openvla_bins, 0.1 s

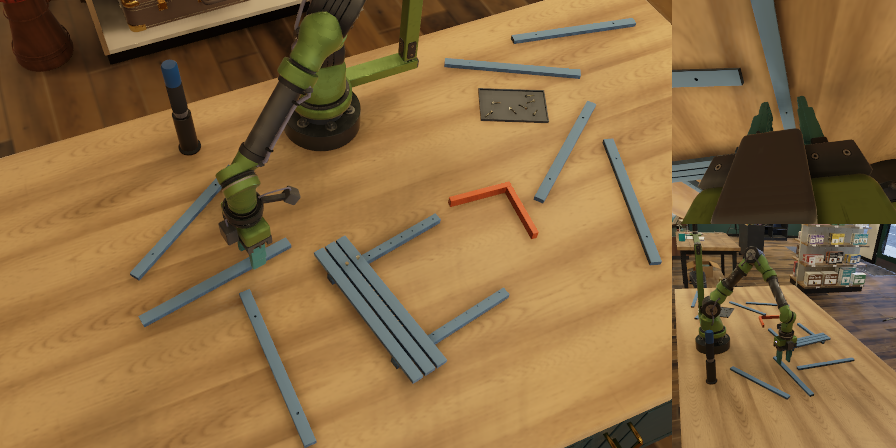R -157 53 1350, 1 57 82, -55 -68 48, 38. Camera 1171, -1 -57 -82

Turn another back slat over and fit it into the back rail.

124 133 130 128 128 128 103
